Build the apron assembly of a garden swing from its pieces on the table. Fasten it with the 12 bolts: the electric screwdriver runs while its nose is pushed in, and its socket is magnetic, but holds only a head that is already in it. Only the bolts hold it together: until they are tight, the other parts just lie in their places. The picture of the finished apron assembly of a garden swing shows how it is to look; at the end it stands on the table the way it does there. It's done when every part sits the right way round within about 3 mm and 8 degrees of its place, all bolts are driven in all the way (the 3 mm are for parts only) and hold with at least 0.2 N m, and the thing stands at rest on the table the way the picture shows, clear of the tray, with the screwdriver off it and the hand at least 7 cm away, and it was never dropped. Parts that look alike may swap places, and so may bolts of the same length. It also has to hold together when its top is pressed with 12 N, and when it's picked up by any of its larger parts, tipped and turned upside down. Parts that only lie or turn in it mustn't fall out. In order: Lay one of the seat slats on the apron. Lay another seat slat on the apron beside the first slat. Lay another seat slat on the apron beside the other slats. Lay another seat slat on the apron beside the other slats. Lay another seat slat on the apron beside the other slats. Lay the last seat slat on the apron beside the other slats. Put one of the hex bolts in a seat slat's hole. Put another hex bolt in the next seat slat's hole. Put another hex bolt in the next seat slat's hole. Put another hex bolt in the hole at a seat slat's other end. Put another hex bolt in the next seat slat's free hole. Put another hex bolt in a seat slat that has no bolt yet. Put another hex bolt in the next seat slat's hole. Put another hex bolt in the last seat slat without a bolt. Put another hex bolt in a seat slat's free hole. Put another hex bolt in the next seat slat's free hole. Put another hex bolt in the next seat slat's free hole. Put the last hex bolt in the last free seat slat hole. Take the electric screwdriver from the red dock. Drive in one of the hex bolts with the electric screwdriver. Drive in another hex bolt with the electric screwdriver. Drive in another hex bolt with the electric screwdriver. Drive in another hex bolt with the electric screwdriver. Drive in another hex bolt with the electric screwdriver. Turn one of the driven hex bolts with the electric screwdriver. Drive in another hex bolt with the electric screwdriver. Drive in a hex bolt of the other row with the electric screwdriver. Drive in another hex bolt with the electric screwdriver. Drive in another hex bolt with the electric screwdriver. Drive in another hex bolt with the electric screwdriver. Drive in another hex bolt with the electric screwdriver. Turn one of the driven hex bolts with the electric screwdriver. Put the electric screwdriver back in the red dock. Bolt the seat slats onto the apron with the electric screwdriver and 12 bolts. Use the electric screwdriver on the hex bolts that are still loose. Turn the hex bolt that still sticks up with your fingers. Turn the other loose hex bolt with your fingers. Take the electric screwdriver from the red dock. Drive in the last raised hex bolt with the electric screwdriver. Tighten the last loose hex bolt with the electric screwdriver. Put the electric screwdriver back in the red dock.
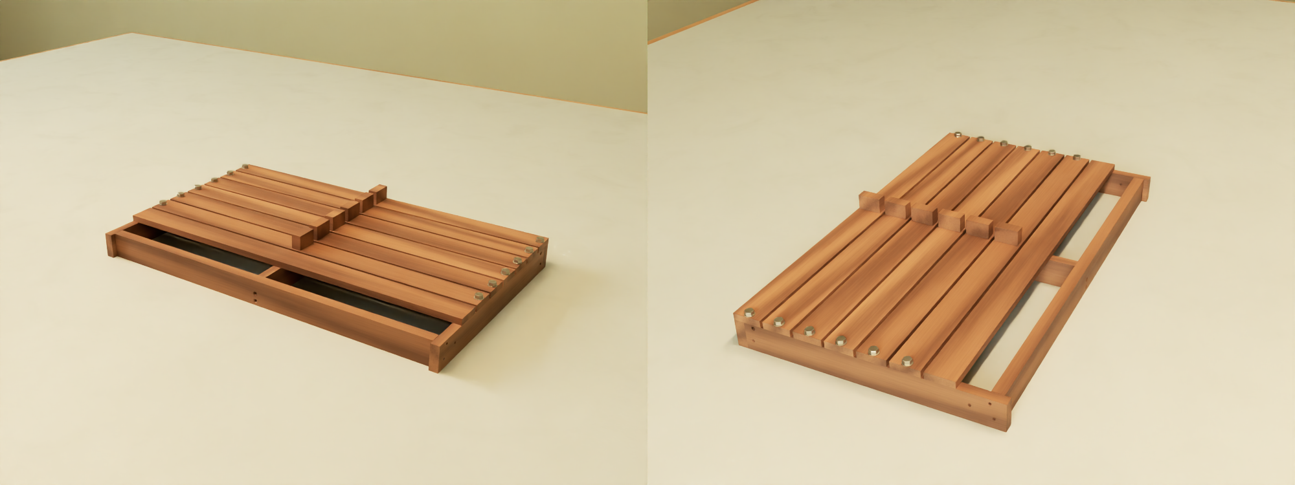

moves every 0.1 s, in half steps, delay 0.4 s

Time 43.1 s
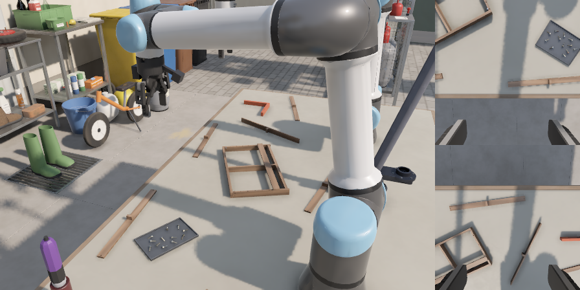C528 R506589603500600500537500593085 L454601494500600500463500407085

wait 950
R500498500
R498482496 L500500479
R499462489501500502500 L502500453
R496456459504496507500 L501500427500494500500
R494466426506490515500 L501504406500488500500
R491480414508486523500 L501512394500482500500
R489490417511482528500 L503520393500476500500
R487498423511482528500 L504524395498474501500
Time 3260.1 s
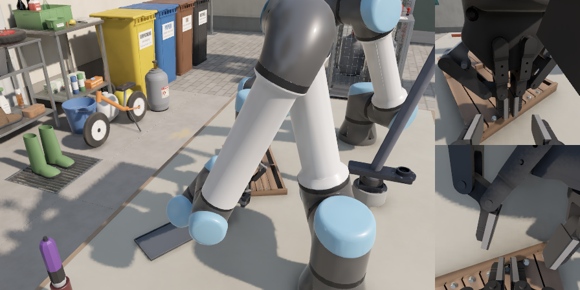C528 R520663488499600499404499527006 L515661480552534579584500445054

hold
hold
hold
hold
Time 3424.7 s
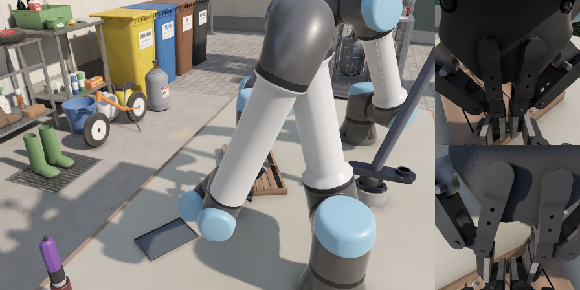C528 R520663488498600499410499543005 L520662487550534580585500447031

hold
hold
hold
hold
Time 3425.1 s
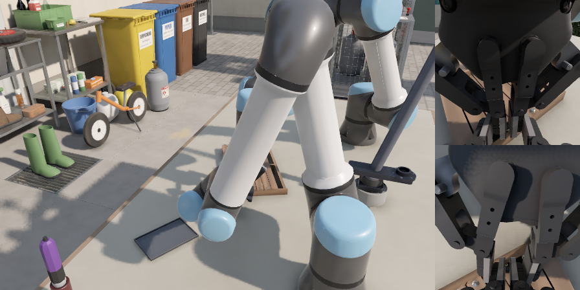C528 R520663488498600498410499543005 L520662487550534580585500447031

hold
hold
hold
hold
hold
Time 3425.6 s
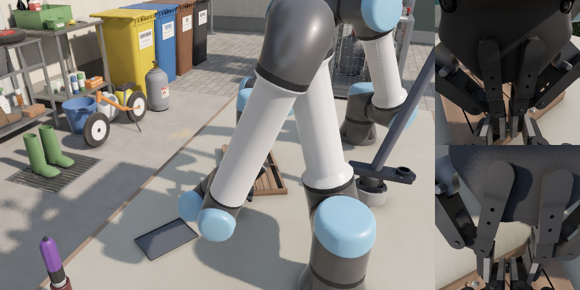C528 R520663488498600499410499543005 L520662487550534580585500447031

hold
hold
hold
hold
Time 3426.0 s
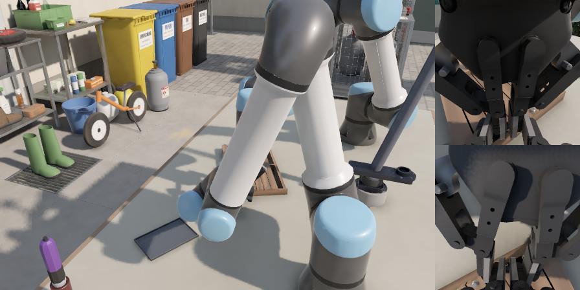C528 R520663488498600498410499543005 L520662487550534580585500447031

hold
hold
hold
hold
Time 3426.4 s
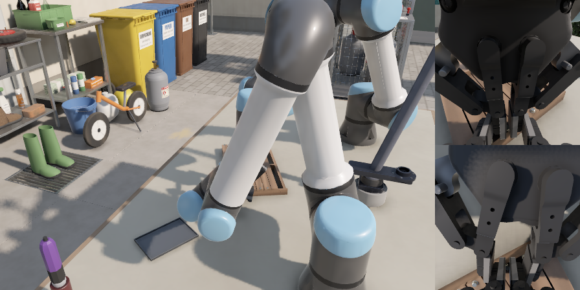C528 R520663488498600498410499543004 L520662487550534579584500447031

hold
hold
hold
hold
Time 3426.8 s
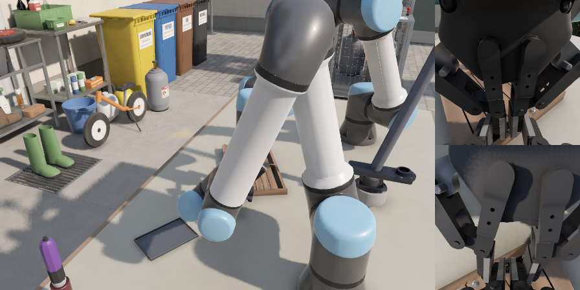C528 R520663488498600499410499543004 L520662487550534579584500446031

hold
hold
hold
hold
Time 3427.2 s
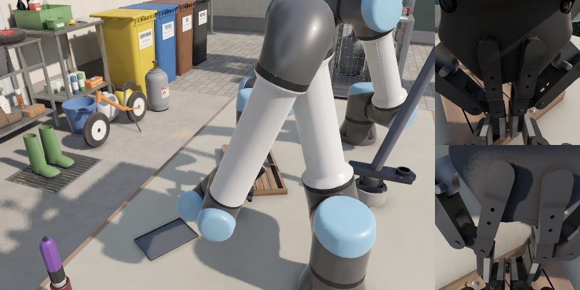C528 R520663488498600499410499543004 L520662487550534579584500446031

hold
hold
hold
hold
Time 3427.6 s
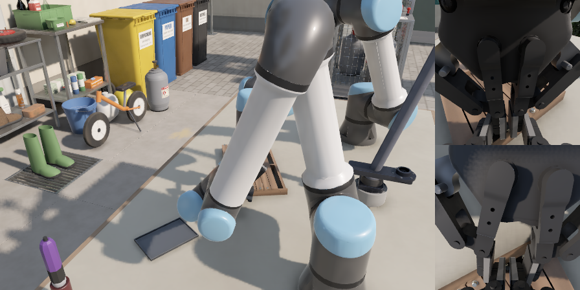C528 R520663488498600499410499543004 L520662487550534579584500446031

hold
hold
hold
hold
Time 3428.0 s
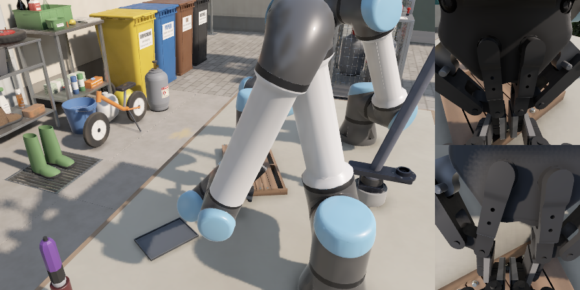C528 R520663488498600499410499543004 L520662487550534579584500446031

hold
hold
hold
hold
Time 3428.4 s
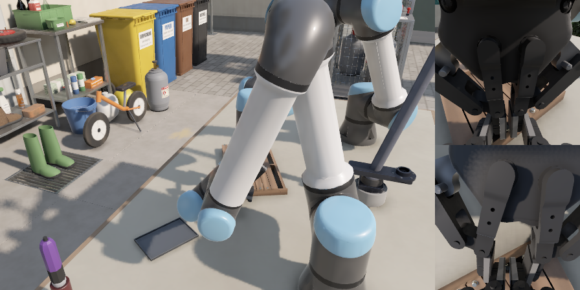C528 R520663488498600499410499543004 L520662487550534579584500446031

hold
hold
hold
hold
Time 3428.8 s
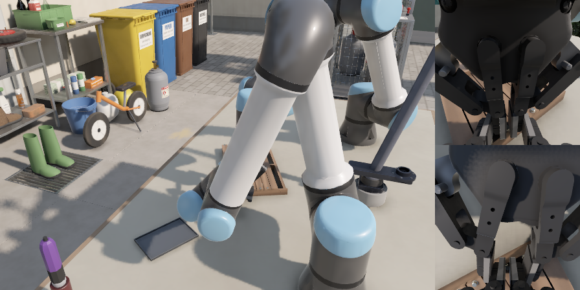C528 R520663488498600499410499543004 L520662487550534579584500446031

hold
hold
hold
hold
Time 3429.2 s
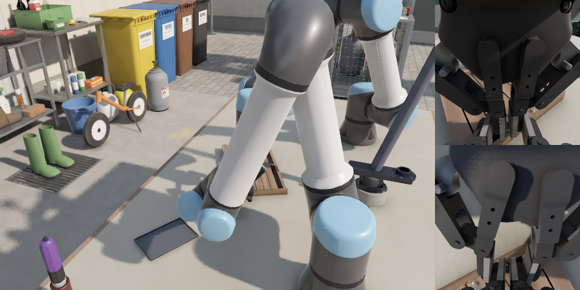C528 R520663488498600499410499543004 L520662487550534579584500446031

hold
hold
hold
hold
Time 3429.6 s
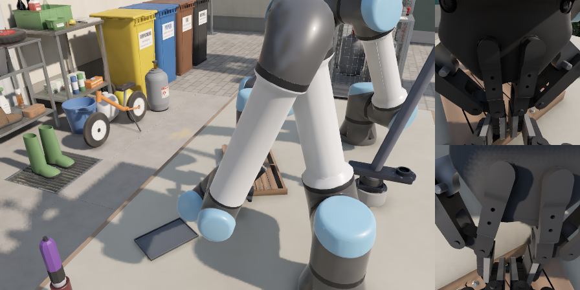C528 R520663488498600499410499543004 L520662487550534579584500446031

hold
hold
hold
hold
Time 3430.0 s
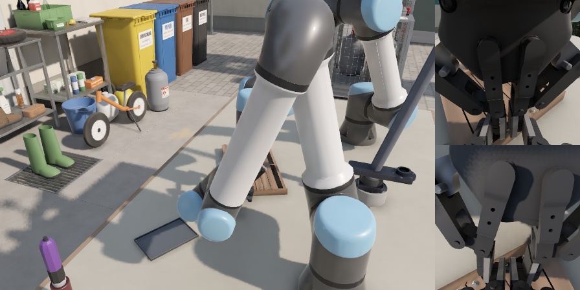C528 R520663488498600499410499543004 L520662487550534579584500446031

hold
L497500499500502500522
hold
hold
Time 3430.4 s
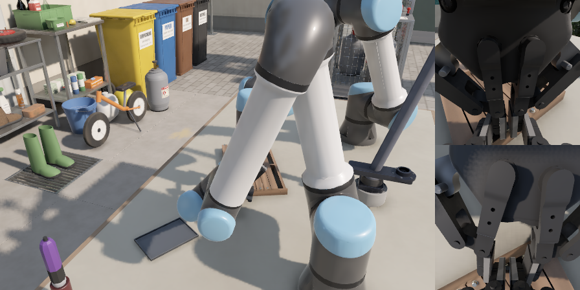C528 R520663488498600499410499543004 L520662487550534579584500446031

hold
hold
hold
L498500496
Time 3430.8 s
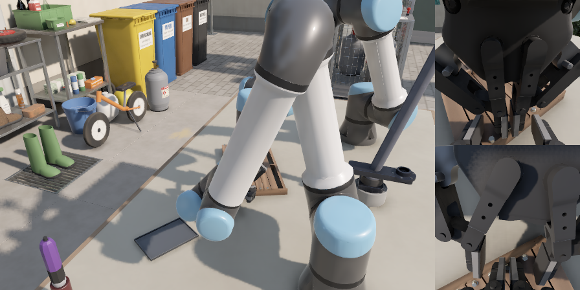C528 R520663488498600499409499542005 L519662487551534579584500446054

L494500489
L489500483
L487500480
L486498478
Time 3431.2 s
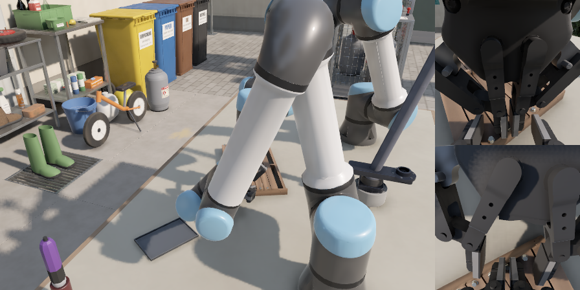C528 R520663488498600499409499542005 L519662487551534579584500446054

L487496480
L490496485
hold
hold
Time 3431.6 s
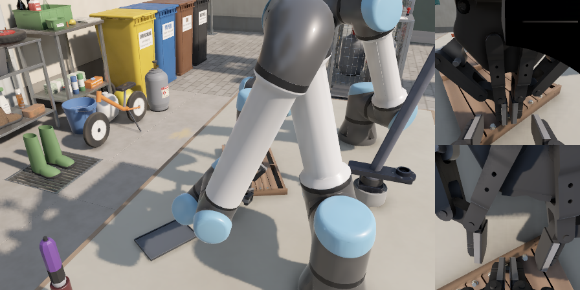C528 R520663488498600498409499542005 L516662482551534579584500446054

hold
hold
hold
hold
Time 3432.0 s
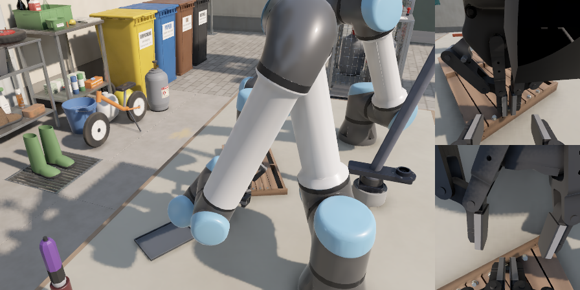C528 R520663488498600499409499542005 L515661481551534579584500446054

hold
hold
hold
hold
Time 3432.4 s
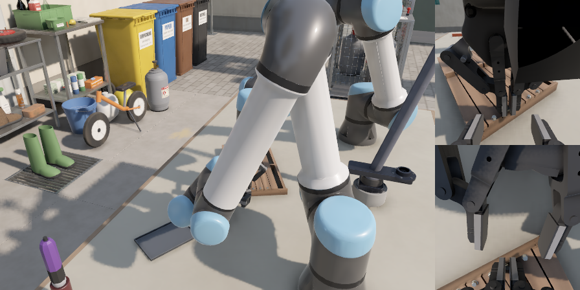C528 R520663488498600499409499542005 L515661481551534579584500446054

hold
hold
hold
hold
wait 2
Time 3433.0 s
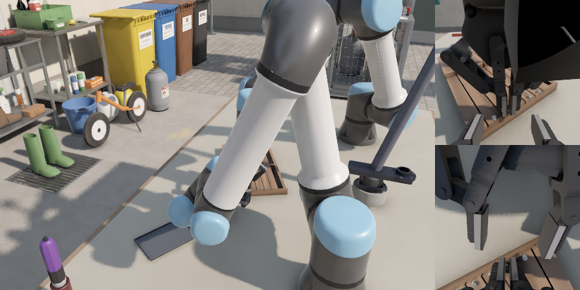C528 R520663488498600499409499542005 L515661481551534579584500446054

hold
hold
hold
hold
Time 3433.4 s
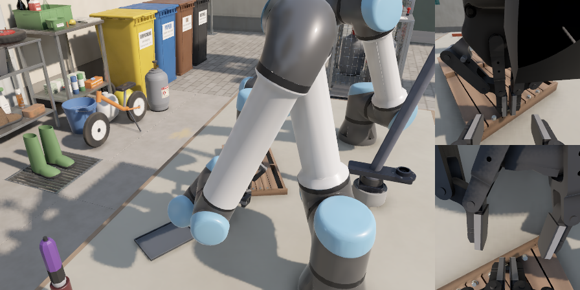C528 R520663488498600499409499542005 L515661481551534579584500446054

hold
hold
R511542508503498496500
R511540508503496496500
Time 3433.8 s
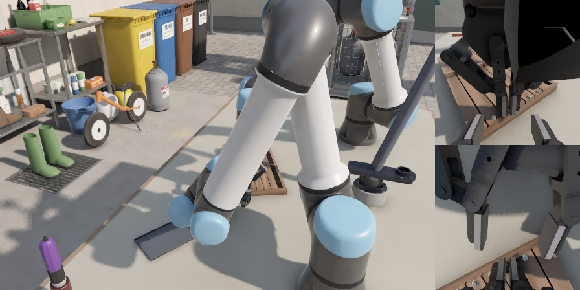C528 R520663488498600499409499542005 L515661481551534579584500446054

R511540508503494496500
R511542508503492496500
R511542508503492496500
R511542508503492496500
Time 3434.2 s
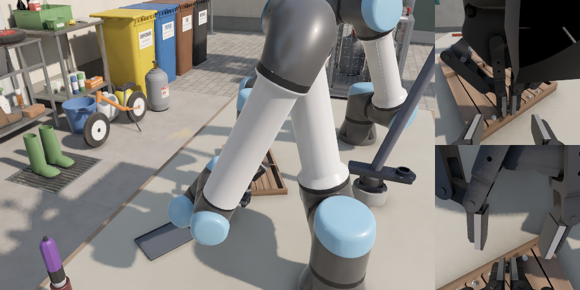C528 R520663488498600499409499542005 L515661481551534579584500446054

R511540508503492496500
R511540508503492496500
R511542508503492496500
hold
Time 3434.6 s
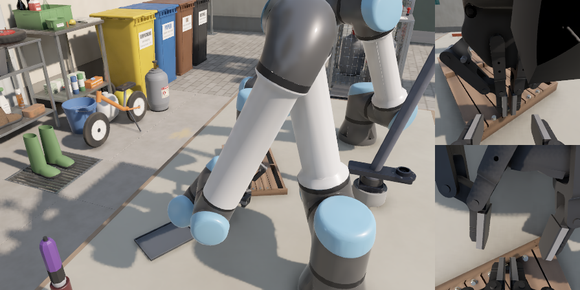C528 R520663488498600499407499538005 L515661481551534579584500446054

R511542508503498496500
hold
hold
hold
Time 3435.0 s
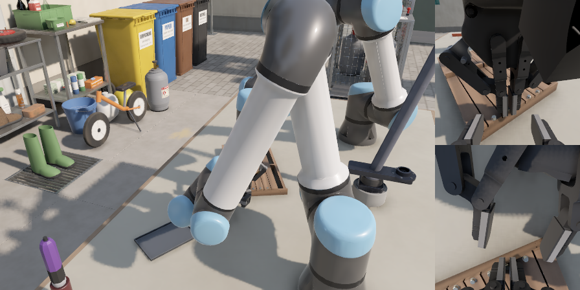C528 R520663488498600499406498534005 L515661481551534579584500446054

hold
hold
hold
hold
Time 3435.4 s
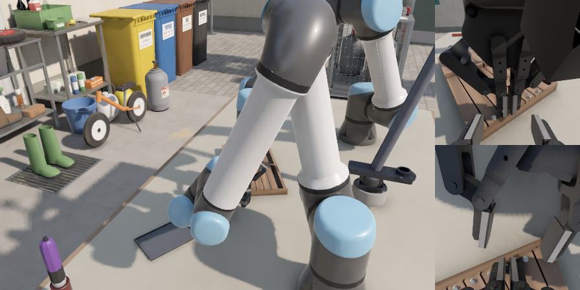C528 R520663488498600498406498534005 L515661481551534579584500446054

hold
hold
hold
hold
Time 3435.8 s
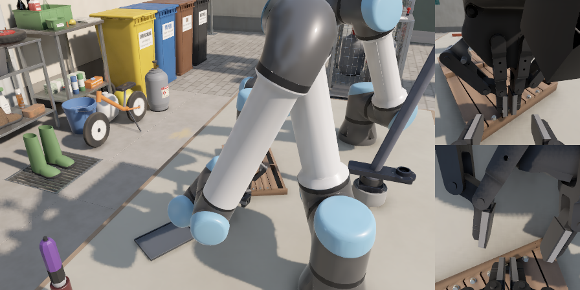C528 R520663488498600499406498534005 L515661481551534579584500446054

hold
hold
hold
hold
hold
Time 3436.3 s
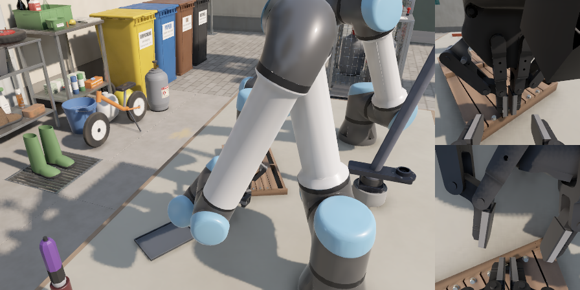C528 R520663488498600499406498534005 L515661481551534579584500446054

hold
hold
hold
hold
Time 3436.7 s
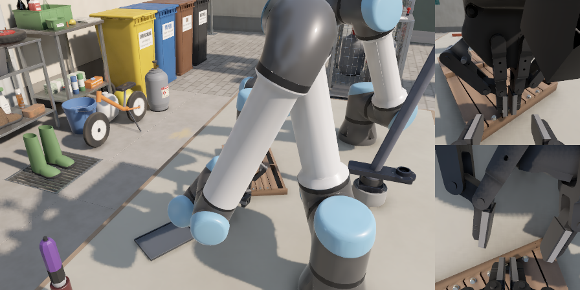C528 R520663488498600499406498534005 L515661481551534579584500446054

hold
hold
hold
hold
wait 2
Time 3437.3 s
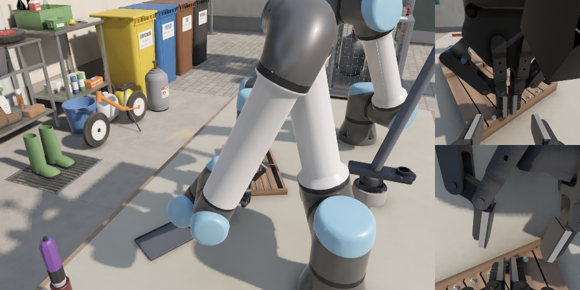C528 R520663488498600499406498534005 L515661481551534579584500446054

hold
hold
hold
hold
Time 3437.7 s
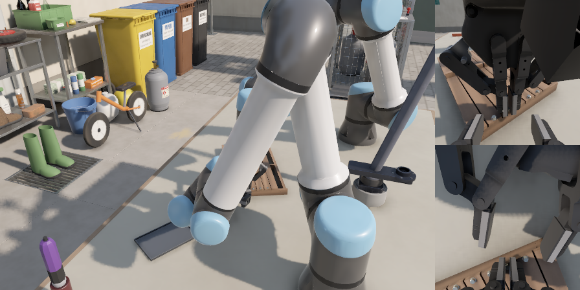C528 R520663488498600499406498534005 L515661481551534579584500446054

hold
hold
hold
hold
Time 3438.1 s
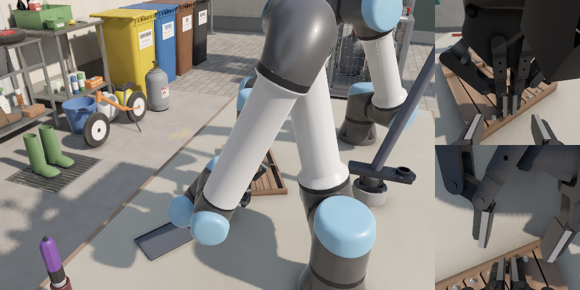C528 R520663488498600499406498534005 L515661481551534579584500446054

hold
hold
hold
hold
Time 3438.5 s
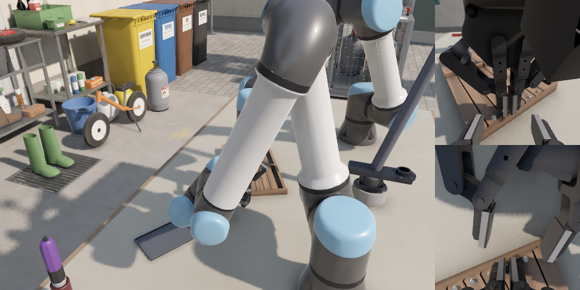C528 R520663488498600499406498534005 L515661481551534579584500446054

hold
hold
hold
hold
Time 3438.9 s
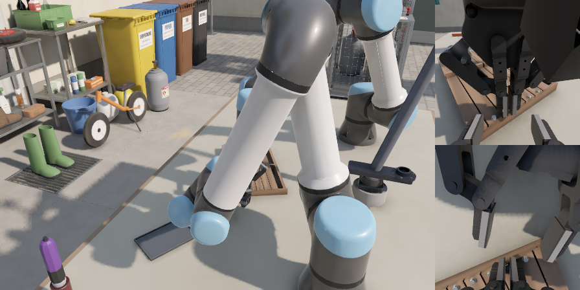C528 R520663488498600499406498534005 L515661481551534579584500446054

hold
hold
hold
hold
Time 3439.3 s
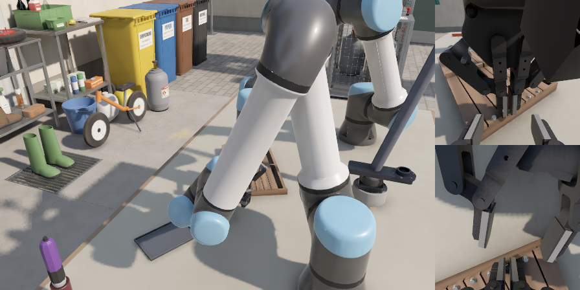C528 R520663488498600499406498534005 L515661481551534579584500446054

hold
hold
hold
hold
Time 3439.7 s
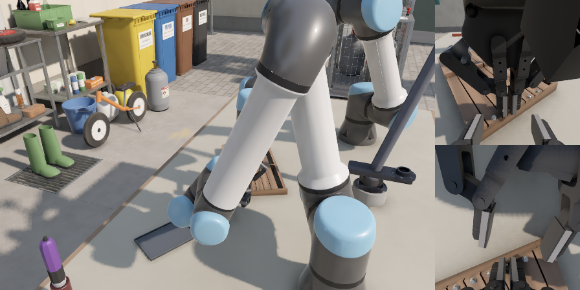C528 R520663488498600499406498534005 L515661481551534579584500446054

hold
hold
hold
hold
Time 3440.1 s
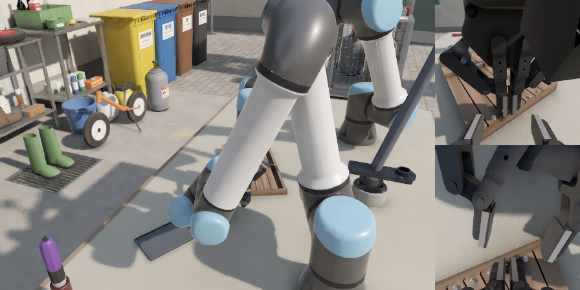C528 R520663488498600499406498534005 L515661481551534579584500446054

hold
hold
hold
hold
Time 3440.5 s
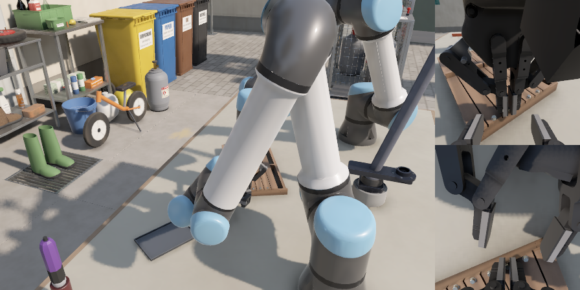C528 R520663488498600499406498534005 L515661481551534579584500446054

hold
hold
hold
hold
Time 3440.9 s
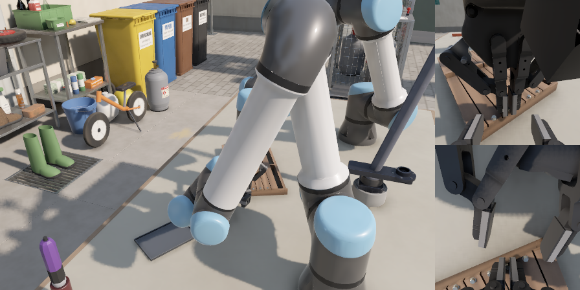C528 R520663488498600499406498534005 L515661481551534579584500446054

hold
hold
hold
hold
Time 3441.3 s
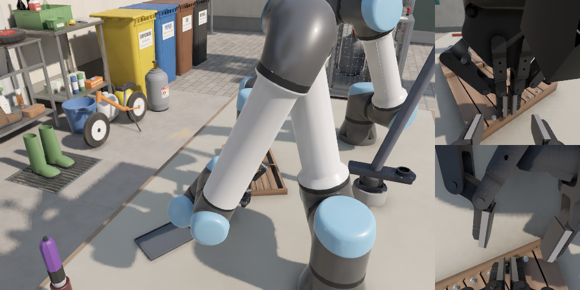C528 R520663488498600499406498534005 L515661481551534579584500446054

R510540506
hold
hold
hold
hold
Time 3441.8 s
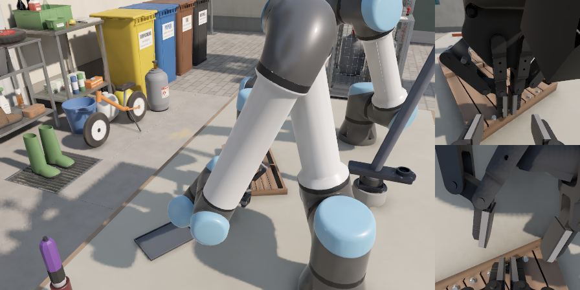C528 R520663488498600499406498534005 L515661481551534579584500446054

hold
hold
hold
hold
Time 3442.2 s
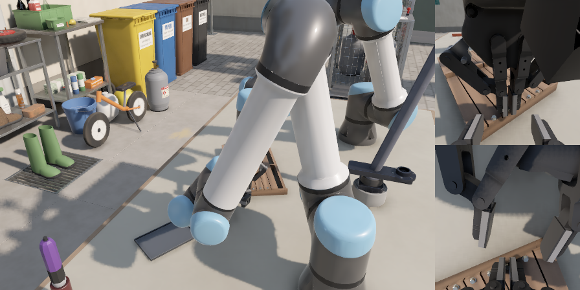C528 R520663488498600499406498534005 L515661481551534579584500446054

hold
hold
hold
hold
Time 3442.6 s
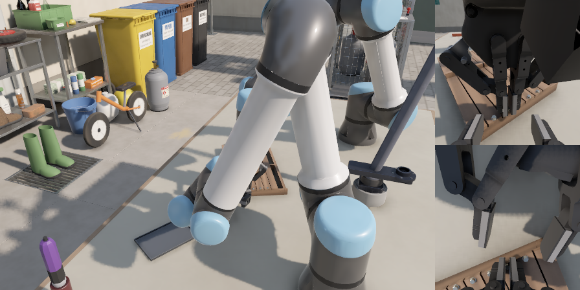C528 R520663488498600499406498534005 L515661481551534579584500446054

hold
hold
hold
hold
hold
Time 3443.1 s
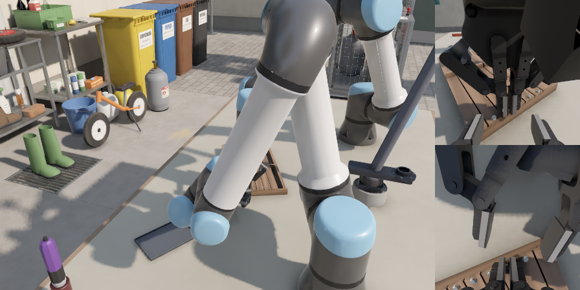C528 R520663488498600499406498534005 L515661481551534579584500446054

hold
hold
hold
hold
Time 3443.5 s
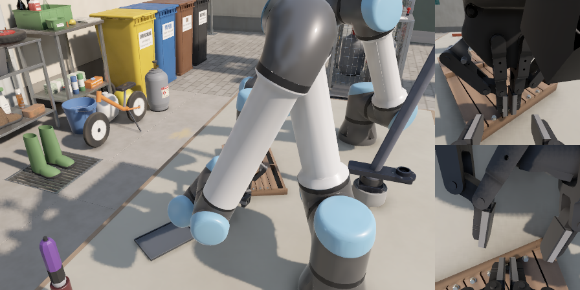C528 R520663488498600499406498534005 L515661481551534579584500446054

hold
hold
hold
hold
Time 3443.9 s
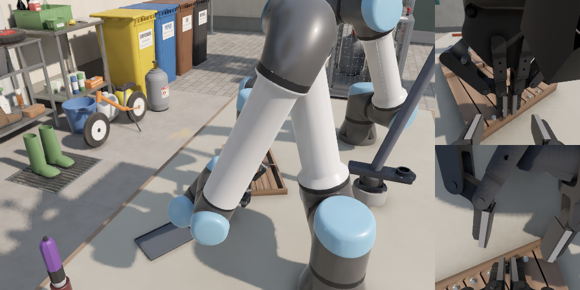C528 R520663488498600499406498534005 L515661481551534579584500446054

R510540506501502497500
R510538506501506497500
R510536506503512496500
R510536506503514496500
